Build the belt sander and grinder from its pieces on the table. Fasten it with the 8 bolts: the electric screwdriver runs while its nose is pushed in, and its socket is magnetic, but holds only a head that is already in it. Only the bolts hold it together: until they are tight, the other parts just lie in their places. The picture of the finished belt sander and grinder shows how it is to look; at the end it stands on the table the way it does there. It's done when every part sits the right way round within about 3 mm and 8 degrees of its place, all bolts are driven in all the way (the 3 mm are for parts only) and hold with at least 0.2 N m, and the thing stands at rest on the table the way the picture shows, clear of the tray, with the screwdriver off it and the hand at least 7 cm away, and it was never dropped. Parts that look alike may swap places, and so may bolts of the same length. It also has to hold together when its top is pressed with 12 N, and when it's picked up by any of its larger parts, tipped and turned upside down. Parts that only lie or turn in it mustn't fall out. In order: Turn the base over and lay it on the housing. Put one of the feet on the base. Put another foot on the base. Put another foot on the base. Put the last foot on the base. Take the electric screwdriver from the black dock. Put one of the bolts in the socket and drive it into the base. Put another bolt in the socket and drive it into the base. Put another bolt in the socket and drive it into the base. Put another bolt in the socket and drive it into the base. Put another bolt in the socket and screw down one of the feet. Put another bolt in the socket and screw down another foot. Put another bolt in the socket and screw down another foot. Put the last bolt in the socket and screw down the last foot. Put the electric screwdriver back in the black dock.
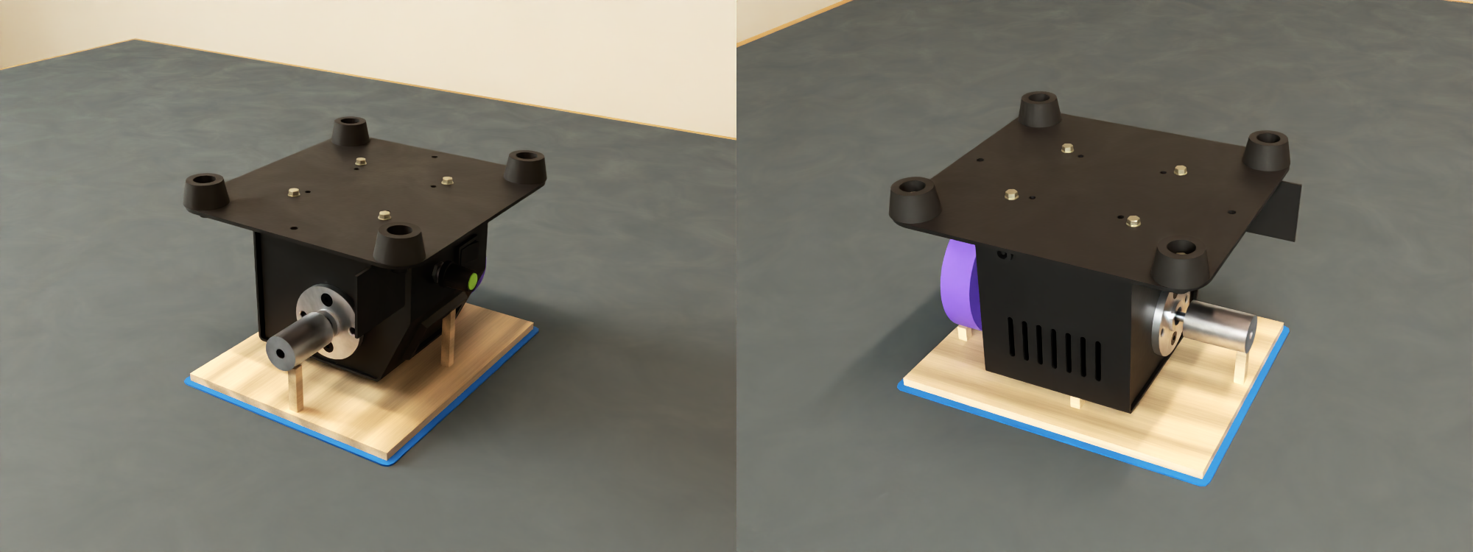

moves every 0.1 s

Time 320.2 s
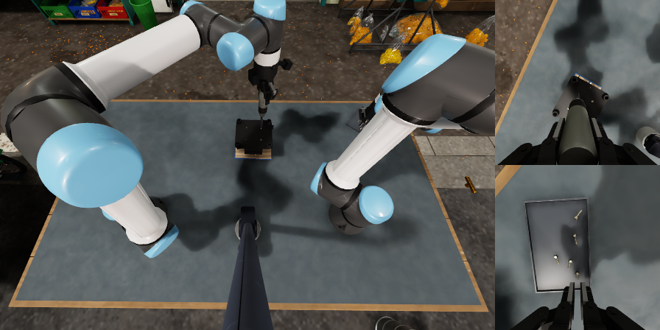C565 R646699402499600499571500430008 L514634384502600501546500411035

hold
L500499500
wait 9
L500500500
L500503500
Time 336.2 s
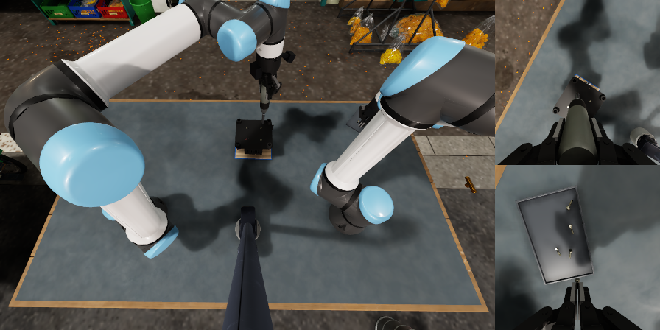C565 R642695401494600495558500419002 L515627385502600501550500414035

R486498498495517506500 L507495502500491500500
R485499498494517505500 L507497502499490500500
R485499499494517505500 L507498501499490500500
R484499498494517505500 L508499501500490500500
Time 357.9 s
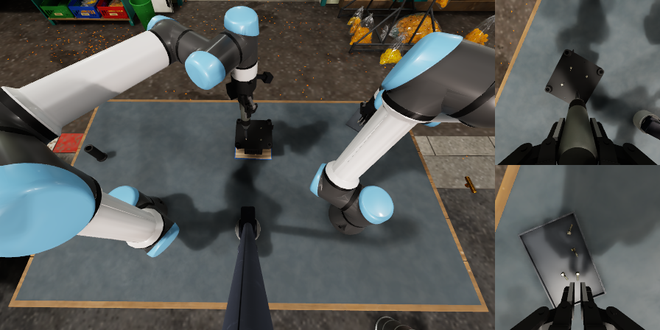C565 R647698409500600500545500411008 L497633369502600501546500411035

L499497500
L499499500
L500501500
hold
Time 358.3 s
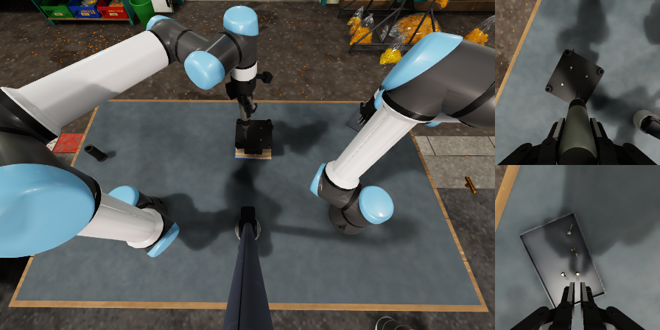C565 R647698409500600500545500411008 L497633369502600501546500411035

L500501500
L500500500
hold
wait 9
L500500500
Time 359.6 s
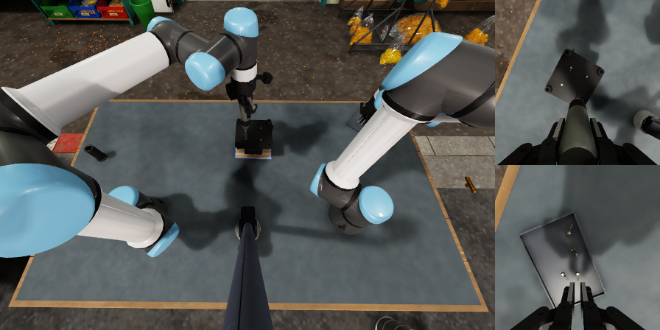C565 R647698409500600500545500411008 L497634369502600501546500411035

L500502500
L500504500
L500504500
L500503500
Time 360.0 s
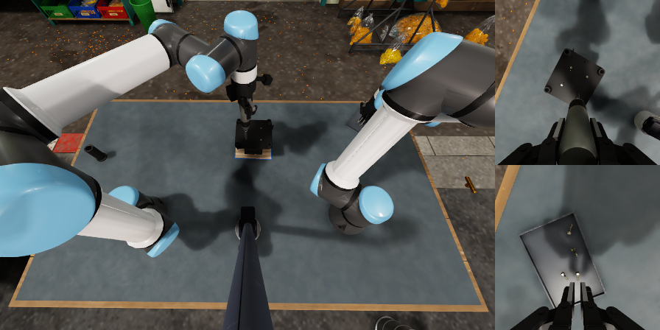C565 R647698409500600500545500411008 L497636369502600501546500411035

L500504500
hold
L500502500
hold
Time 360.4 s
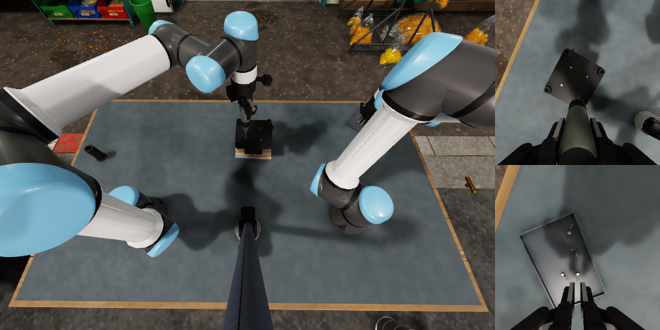C565 R647698409500600500545500411008 L497636369502600501546500411035

L500503500
hold
hold
hold
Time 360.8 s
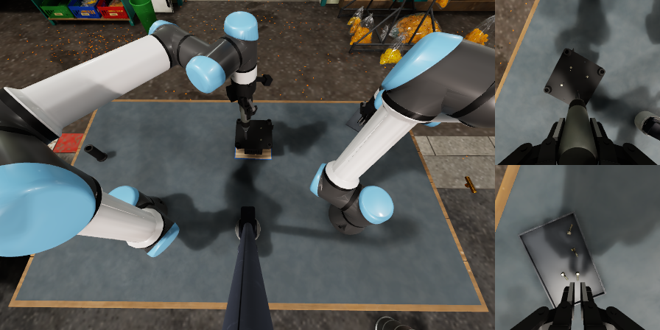C565 R647698409500600500545500411008 L497636370502600501546500411035

L500503500
hold
hold
hold
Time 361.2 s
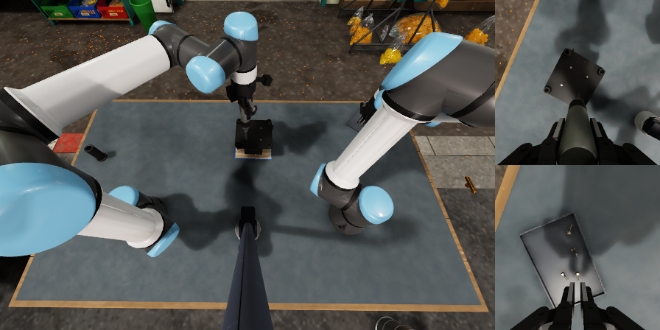C565 R647698409500600500545500411008 L497636370502600501546500411035

L500503500
hold
hold
L500503500
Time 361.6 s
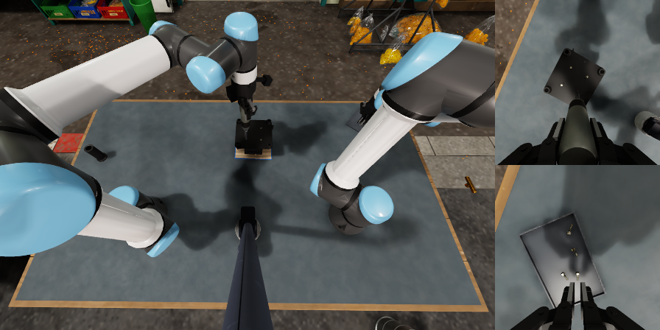C565 R647698409500600500545500411008 L497636370502600501546500411035

hold
hold
L500503500
hold
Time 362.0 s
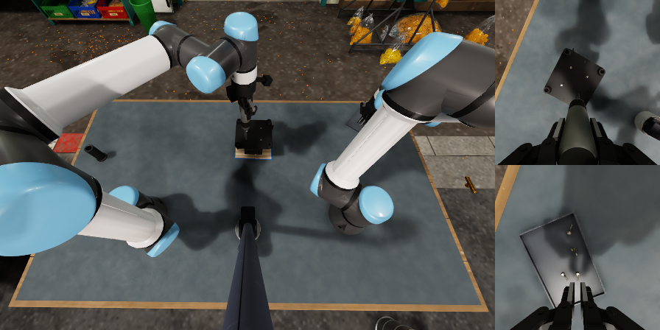C565 R647698409500600500545500411008 L497636370502600500546500411035

hold
hold
L500503500
hold
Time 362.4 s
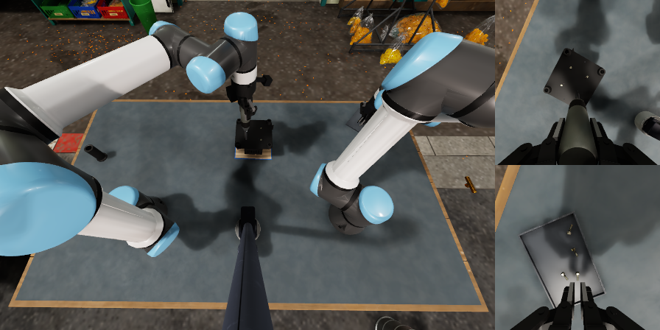C565 R647698409500600500545500411008 L497637370502600500546499411035

hold
L500503500
hold
L500503500
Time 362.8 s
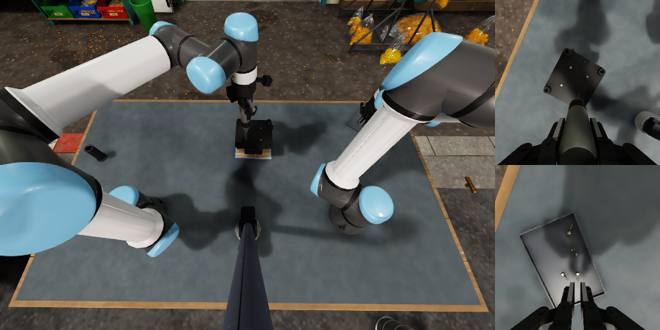C565 R647698409500600500545500411008 L497637370502600500546500411035

hold
L500503500
hold
hold
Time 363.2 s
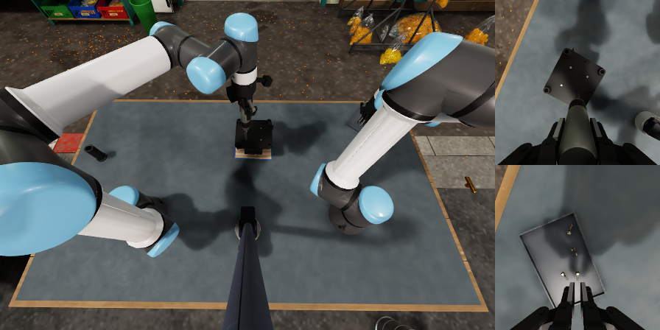C565 R647698409500600500545500411008 L497637370502600500546500411035

L500503500
hold
hold
L500504500
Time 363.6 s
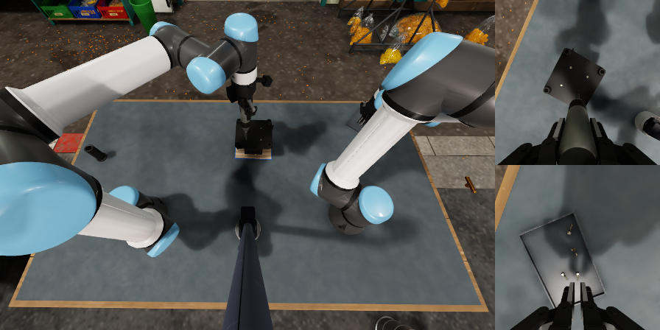C565 R647698409500600500545500411008 L497637370502600500546500411035

hold
L500503500
hold
hold
